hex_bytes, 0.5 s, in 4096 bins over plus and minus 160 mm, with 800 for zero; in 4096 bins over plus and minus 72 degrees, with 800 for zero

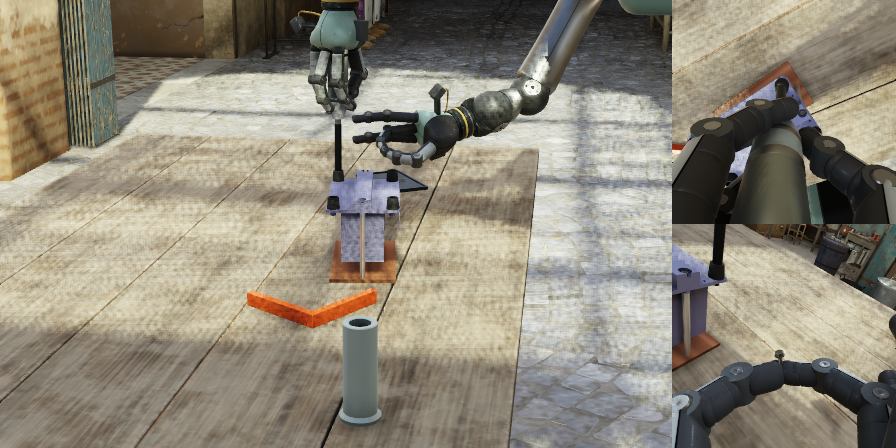R 78 440 1883, -88 22 -43, -48 -37 80, 0, tips 0 -8 129, 23 79 144, 0 4 131, -23 79 144. L 4 324 1745, -1 100 -1, 66 1 75, 24, tips 0 17 144, 23 1 145, 0 -25 146, -23 3 143. Camera 568, 0 29 96, 100 1 0

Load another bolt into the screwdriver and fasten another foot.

8008007FF800800800FFF80080080080080080080080080080080080080E7F279A800800800EDE800800800800800800800800800800800800
